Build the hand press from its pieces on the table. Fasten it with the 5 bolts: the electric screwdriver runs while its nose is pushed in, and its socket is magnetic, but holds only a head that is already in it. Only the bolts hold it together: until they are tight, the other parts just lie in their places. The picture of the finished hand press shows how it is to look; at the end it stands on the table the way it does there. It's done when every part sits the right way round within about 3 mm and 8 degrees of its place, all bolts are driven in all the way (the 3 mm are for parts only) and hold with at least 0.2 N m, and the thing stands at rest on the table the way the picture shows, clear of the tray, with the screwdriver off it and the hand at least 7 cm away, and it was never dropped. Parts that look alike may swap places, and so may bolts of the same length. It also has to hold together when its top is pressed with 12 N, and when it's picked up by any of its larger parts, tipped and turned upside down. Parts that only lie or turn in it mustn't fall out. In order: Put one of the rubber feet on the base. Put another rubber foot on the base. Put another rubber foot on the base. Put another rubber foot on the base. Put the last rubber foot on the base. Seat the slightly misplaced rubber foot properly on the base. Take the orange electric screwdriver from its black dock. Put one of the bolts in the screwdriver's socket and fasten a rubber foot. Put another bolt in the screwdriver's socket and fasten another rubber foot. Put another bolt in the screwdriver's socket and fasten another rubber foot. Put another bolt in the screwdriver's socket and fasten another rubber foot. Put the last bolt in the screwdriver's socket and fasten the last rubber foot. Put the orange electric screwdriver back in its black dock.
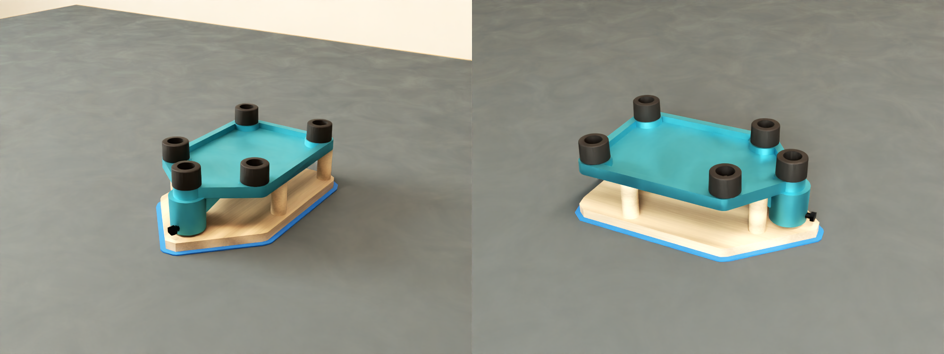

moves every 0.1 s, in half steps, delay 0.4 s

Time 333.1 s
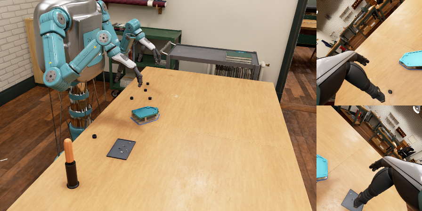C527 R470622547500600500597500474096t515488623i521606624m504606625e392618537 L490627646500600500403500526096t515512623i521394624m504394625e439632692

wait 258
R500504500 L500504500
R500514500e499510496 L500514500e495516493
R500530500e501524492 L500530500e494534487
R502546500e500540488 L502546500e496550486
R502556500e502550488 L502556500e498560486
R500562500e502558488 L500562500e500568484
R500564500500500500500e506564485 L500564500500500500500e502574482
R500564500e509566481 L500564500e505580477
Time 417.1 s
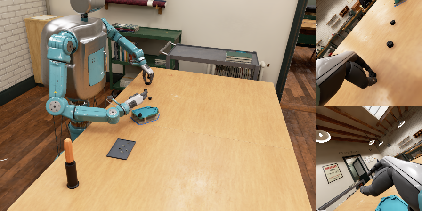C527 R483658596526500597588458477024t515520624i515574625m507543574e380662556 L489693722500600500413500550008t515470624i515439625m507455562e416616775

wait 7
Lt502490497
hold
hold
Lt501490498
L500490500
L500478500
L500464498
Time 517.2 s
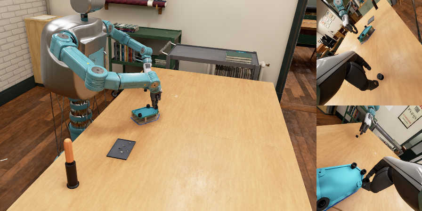C527 R503674594499600504537497593007t515530625i515561626m506545563e435615537 L487682692500600500474500597025t515480625i515425626m507456574e436623768

hold
hold
Re496512503
Re491530507
Re487542512
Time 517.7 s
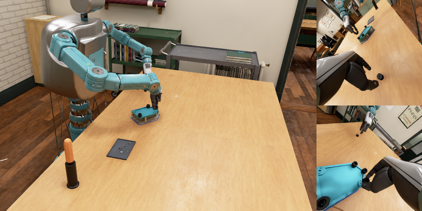C527 R503675594499600504537497593007t515530625i515561626m506545563e435616537 L487682692500600500474500597025t515480625i515425626m507456574e436623768

R500500500e488546516
Re489548520
Re489546524
Re492544527
Re492544529
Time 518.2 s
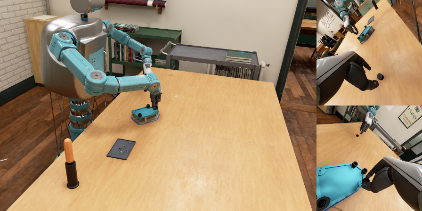C527 R503675594499600504537497593007t515530625i515561626m506545563e433623539 L487682692500600500474500597025t515480625i515425626m507456574e436623768

Re492544533
Re495538535
hold
hold
hold
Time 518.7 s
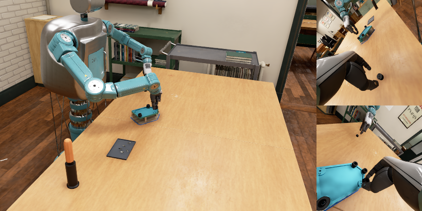C527 R503675594499600504537497593007t515531625i515561626m506545563e431635547 L487682692500600500474500597025t515480625i515425626m507456574e436623768

hold
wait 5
Rt500512496
hold
hold
hold
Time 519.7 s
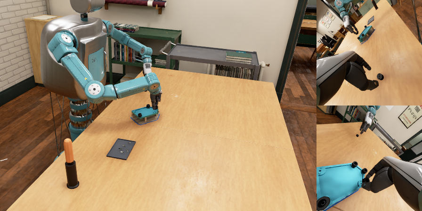C527 R503675594499600504537497593007t515531625i515561626m506545563e430638549 L487682692500600500474500597025t515480625i515425626m507456574e436623768

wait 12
Rt502512497
hold
hold
hold
hold
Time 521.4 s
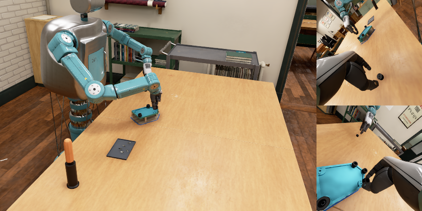C527 R503675594499600504537497593007t515531624i515561626m506545563e430638549 L487682692500600500474500597025t515480625i515425626m507456574e436623768

hold
Rt501512497
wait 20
Rt500512497
hold
hold
hold
hold
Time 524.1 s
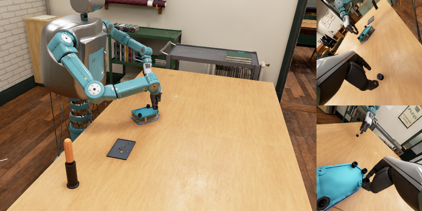C527 R503675594499600504537497593007t515531625i515561626m506545563e430638549 L487682692500600500474500597025t515480625i515425626m507456574e436623768

Rt502512497
hold
hold
hold
hold
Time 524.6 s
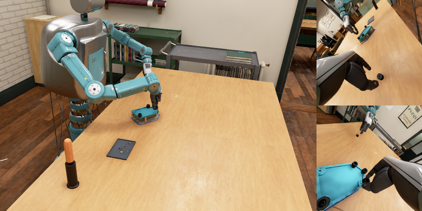C527 R503675594499600504537497593007t514531625i515561626m506545563e430638549 L487682692500600500474500597025t515480625i515425626m507456574e436623768

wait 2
R500504500498500500500
R500506502
R501508504498500500500t501512497
R501510504498500500500
R500512502498500500500
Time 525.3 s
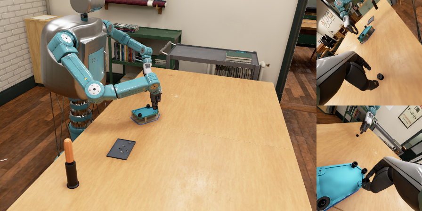C527 R503676594499600503537497593007t515530625i515561626m506545563e430638549 L487682692500600500474500597025t515480625i515425626m507456574e436623768

R500512502498500500500
R500510500
R500506500
R500504500
hold
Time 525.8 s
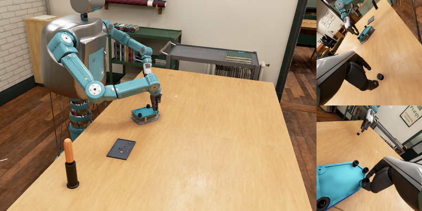C527 R503678594499600501537499593007t515530625i515561626m506545563e431638550 L487682692500600500474500597025t515480625i515425626m507456574e436623768

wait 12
R500502500
R500504500
R500506500
R500506500
hold
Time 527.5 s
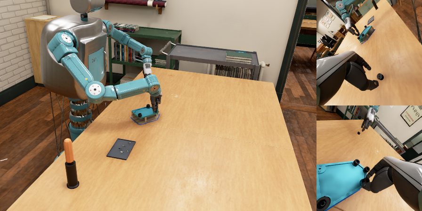C527 R503679594499600501537499593007t515530625i515561626m506545563e430639550 L487682692500600500474500597025t515480625i515425626m507456574e436623768

R500504500
R500506502
R500506502
R500504500
R500504500
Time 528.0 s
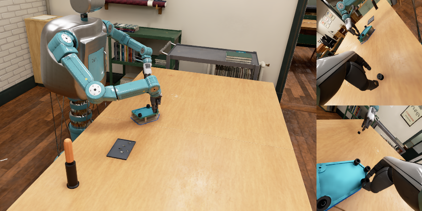C527 R503680594499600501537499593007t515530625i515561626m506545563e430639551 L487682692500600500474500597025t515480625i515425626m507456574e436623768

R500506500
R500506500
R500506500
hold
Rt500510497
